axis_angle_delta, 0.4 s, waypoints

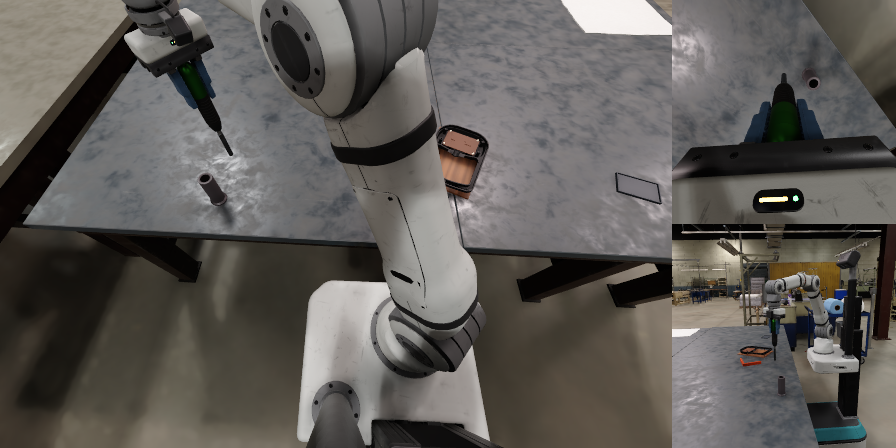R 440 433 322, 1 -2 -100, -75 66 -3, 31. Base. Camera -12 153 658, 48 2 -88, 4 -100 0

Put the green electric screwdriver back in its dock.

position: -2.5 7.4 -3.1; rotation: 0.79 0.61 0.03 1.5; gripper: 0.0
base: 0.0 0.0 0.0
